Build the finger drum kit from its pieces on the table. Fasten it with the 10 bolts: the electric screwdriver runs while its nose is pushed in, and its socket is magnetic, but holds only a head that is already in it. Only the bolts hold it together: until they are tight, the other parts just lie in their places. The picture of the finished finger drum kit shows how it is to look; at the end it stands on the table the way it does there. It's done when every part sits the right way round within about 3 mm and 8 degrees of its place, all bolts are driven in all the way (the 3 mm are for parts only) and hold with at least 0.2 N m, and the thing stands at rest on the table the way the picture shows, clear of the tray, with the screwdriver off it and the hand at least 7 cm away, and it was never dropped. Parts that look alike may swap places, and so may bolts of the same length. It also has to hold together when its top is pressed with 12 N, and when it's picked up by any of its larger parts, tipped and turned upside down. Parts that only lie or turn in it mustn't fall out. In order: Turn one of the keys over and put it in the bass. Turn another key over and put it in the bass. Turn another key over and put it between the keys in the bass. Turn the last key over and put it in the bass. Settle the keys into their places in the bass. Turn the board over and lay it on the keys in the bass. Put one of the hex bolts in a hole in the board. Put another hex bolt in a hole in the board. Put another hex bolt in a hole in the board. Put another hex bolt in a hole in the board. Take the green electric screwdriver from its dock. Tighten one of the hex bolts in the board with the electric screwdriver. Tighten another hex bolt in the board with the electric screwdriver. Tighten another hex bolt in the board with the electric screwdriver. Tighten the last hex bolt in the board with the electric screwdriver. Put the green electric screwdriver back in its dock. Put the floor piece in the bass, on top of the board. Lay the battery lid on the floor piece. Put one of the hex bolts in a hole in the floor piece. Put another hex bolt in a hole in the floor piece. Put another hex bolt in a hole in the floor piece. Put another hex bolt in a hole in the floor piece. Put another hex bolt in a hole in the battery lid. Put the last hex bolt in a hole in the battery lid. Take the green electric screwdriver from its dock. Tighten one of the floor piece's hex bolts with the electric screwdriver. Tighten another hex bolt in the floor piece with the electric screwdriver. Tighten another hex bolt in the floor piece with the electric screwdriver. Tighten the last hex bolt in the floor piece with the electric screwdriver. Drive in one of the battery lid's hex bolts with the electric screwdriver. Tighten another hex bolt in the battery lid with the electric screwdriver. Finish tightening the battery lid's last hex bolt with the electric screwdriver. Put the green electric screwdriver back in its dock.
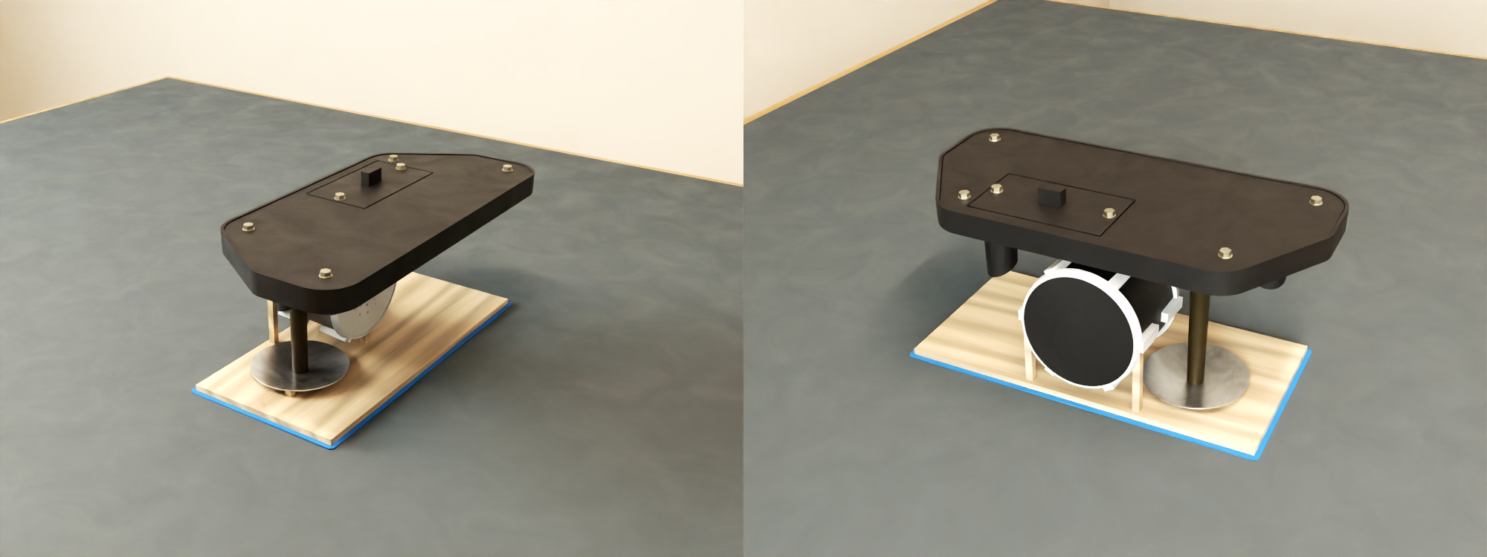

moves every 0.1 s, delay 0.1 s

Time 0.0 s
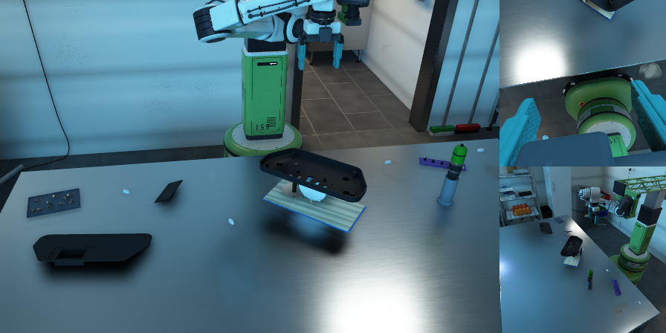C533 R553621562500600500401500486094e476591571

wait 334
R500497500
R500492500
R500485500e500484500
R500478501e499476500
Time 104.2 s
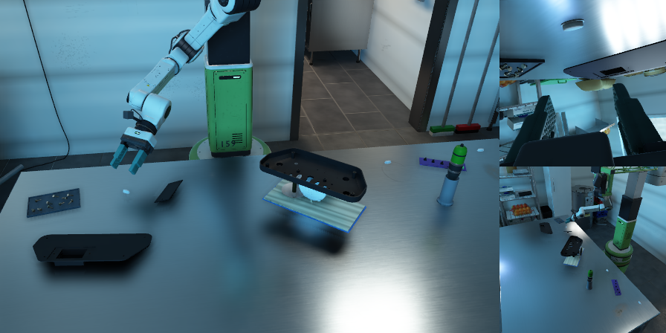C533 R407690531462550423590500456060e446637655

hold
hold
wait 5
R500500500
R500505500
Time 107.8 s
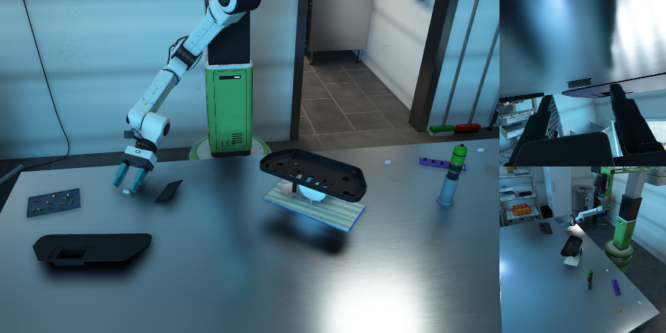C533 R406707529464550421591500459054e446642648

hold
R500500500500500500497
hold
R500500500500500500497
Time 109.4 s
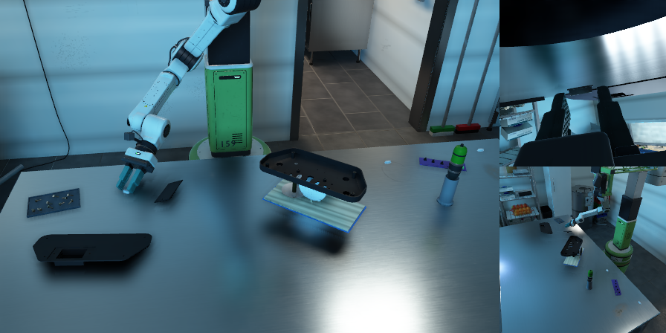C533 R406707529464550421591500459030e446642648

hold
R500500500500500500497
hold
R500499500500500500497
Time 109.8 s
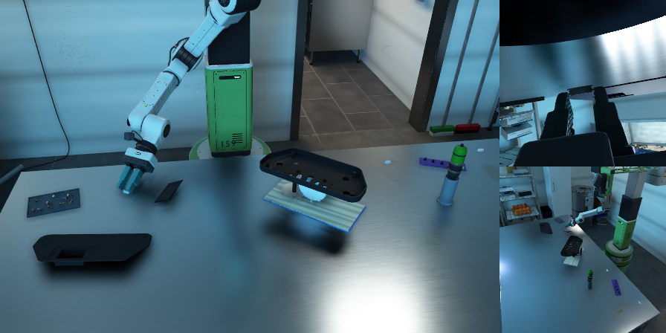C533 R406707529464550421591500459024e446642648

hold
R500500500500500500497
hold
hold
R500500500500500500497
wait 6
R500499500502500499500
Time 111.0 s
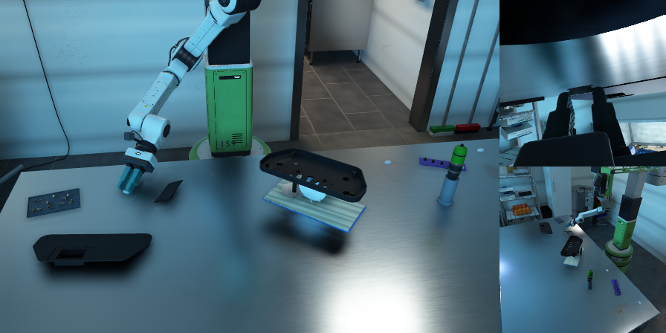C533 R406707529464550421591500459021e446642648

R500499500504500498500
R500498499508500496500
R500498498512500495500
R499498498517500493500
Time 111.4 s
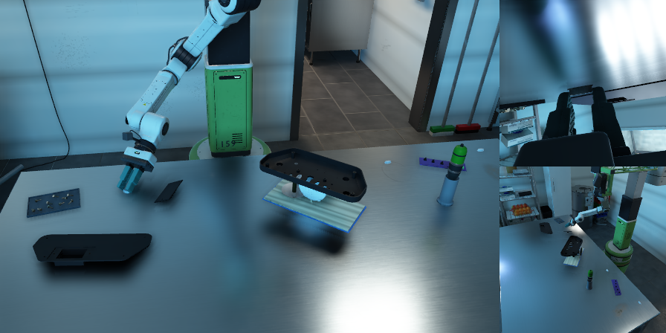C533 R406707528467560427591500459021e443641647

R499498499520500491500
R499499499523500490500
R500500498524500489500
R500501498525500488500
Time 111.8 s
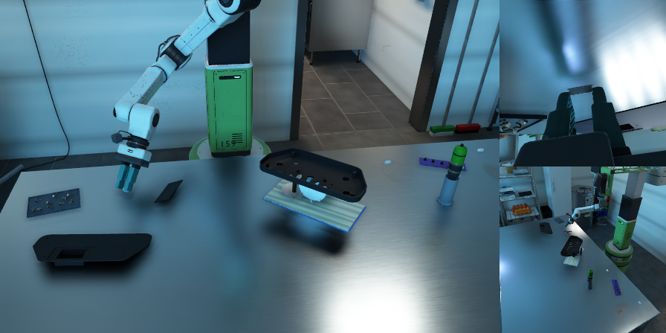C533 R406707528476581447591500459021e431636637

R499502499526500488500
R499502499526500489500
R499503500525500489500
R500503500524500489500
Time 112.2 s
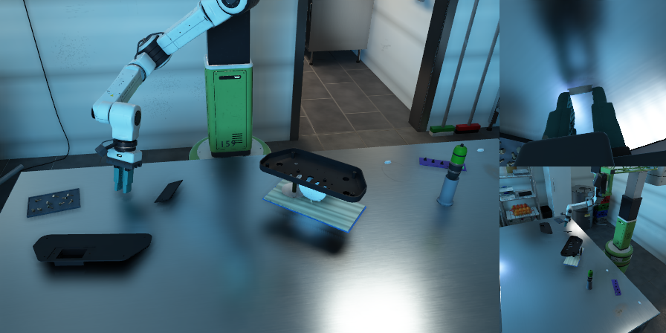C533 R406708527491598481591500459021e418628616

R500504500523500490500
R500504500519500492500
R501503500516500493500
R500502501512500495500
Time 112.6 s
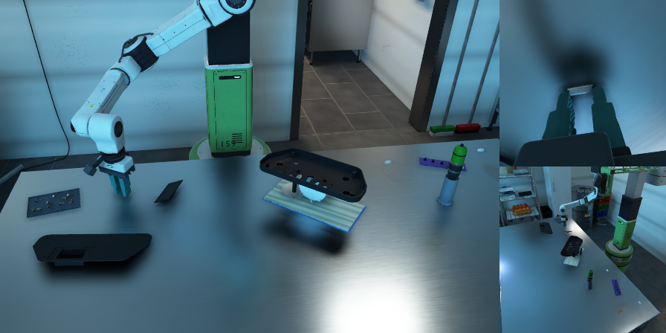C533 R406710528506599514591500459021e414624597

R500501500508500497500
R500501500504500498500
hold
hold
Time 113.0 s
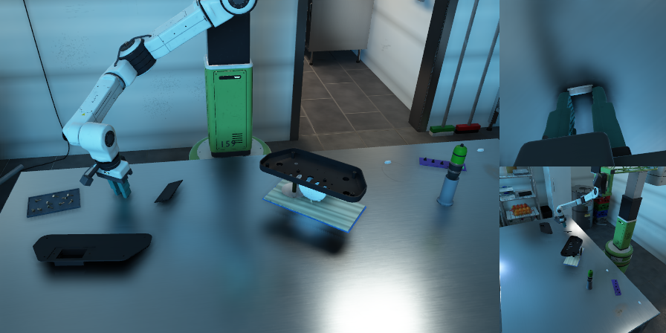C533 R406710528510597522591500459021e415624591

hold
hold
R500500501500500500521
hold
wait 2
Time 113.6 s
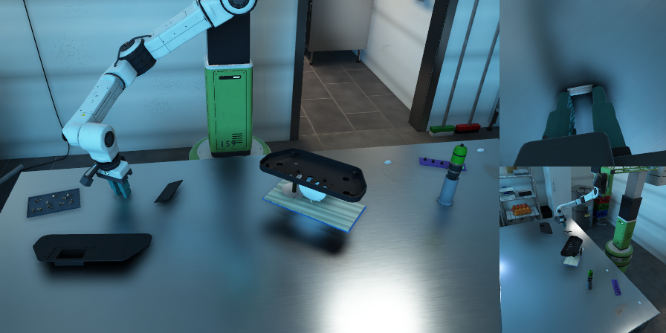C533 R406710528510597522591500459021e415624591

hold
R499500500
hold
hold
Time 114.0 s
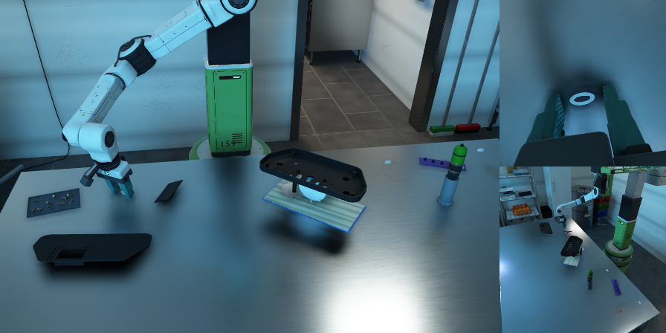C533 R406710528510597522591500459042e415624591

hold
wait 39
R500499500501500500497
R501497502503500499500
R502494504506500497500
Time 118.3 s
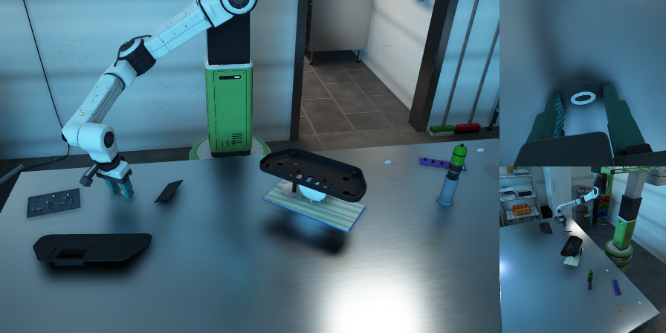C533 R406710528510597524591500459042e415623590

R503493505511499495500
R504494506514499494497
R504496506514499494500
R503497506511500495500
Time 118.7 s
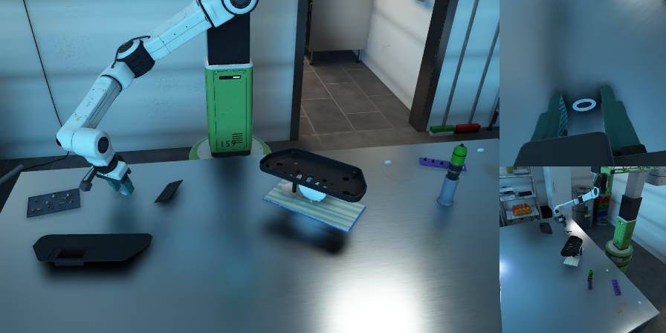C533 R407707531517590540592500460037e416622580

R502501503507500497500
R500505502
hold
R500501501500500500503
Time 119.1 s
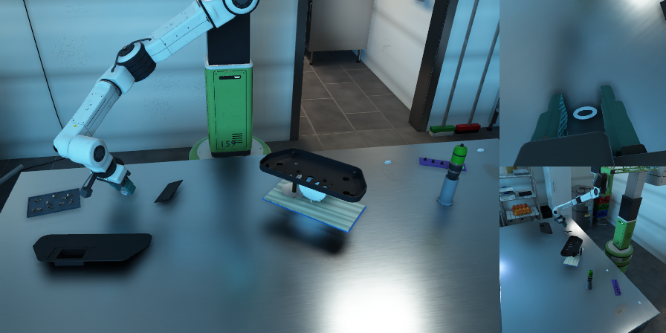C533 R408709532520587546592500460037e417622576

R500500500
hold
hold
R500500500500500500497
hold
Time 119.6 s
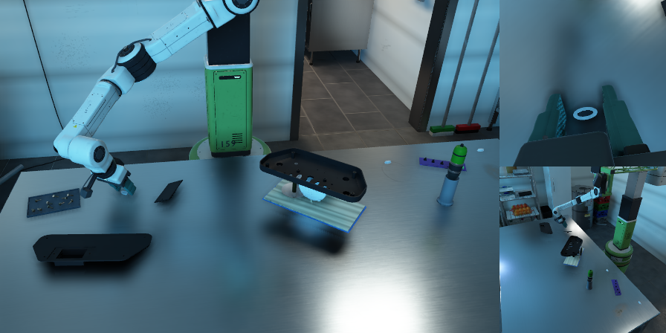C533 R408709532520587546592500460040e417622576

hold
hold
hold
hold
R500499500500500500497
